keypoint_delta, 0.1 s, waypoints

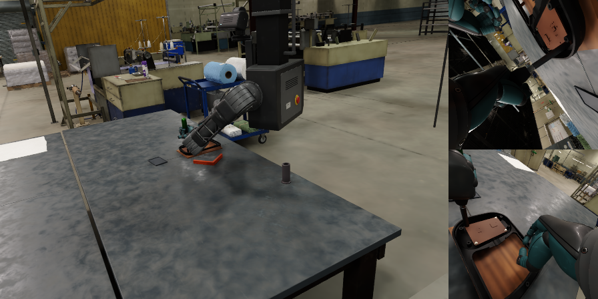R -184 695 2065, -8 98 -16, -88 0 48, 2, tips 18 35 106, 19 59 108, 6 44 74, -10 41 65. L -342 624 1922, -100 5 -2, 2 -4 -100, 0, tips 35 -64 103, 20 -38 67, 5 -37 67, -9 -35 60. Base. Camera 772, -3 36 93, 100 8 0

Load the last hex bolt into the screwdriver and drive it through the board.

R501500501496500502504500498t500500500i500500500m500500500r500500500 L502505500500498500500498500t499500500i502491490m500490492r499493494 B499500500
